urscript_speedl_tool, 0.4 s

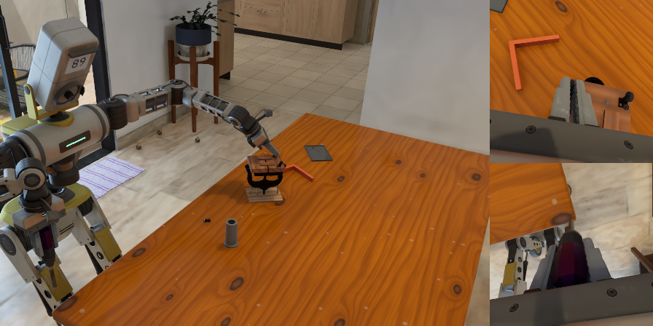R -467 768 961, 1 100 0, -55 0 -84, 32. L 142 825 1636, 68 73 10, 14 0 -99, 6. Base. Camera 993, 2 47 88, 100 -3 0

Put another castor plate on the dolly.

speedl(in_tool([0.000, 0.000, 0.000, 0.00, 0.00, 0.00]), a=5) # right
rq_move(204) # right
speedl(in_tool([0.004, -0.001, -0.015, -0.01, 0.01, 0.01]), a=5) # left
rq_move(206) # left
set_base([0.000, 0.000, 0.000])
